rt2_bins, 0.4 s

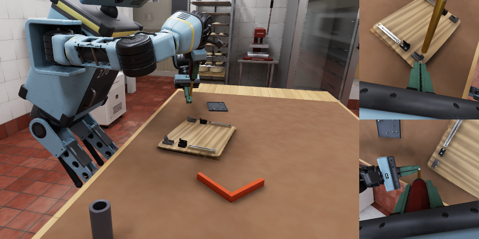R 484 -17 231, -14 40 -91, 46 -79 -41, 30. L 458 53 96, 25 -65 -72, -93 -36 0, 2. Base. Camera 662 -1072 426, -20 92 -35, 98 22 2

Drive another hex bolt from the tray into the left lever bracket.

0 128 128 127 128 128 128 254 128 128 131 127 128 123 255 128 128 128
